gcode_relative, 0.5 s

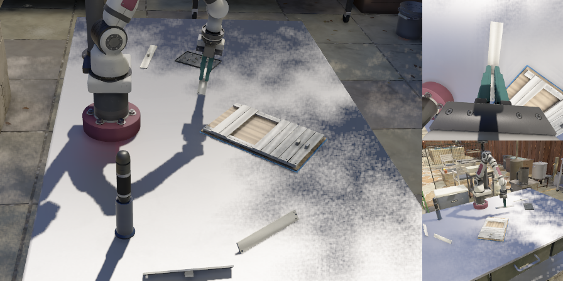R 290 146 93, -8 13 -99, 97 -20 -11, 7. Camera 69 -1439 925, 13 82 -56, 99 -12 7

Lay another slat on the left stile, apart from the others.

G91 G1 X71.5 Y-81.5 Z1.0 A0.4 B-1.7 C-13.9 S0.0
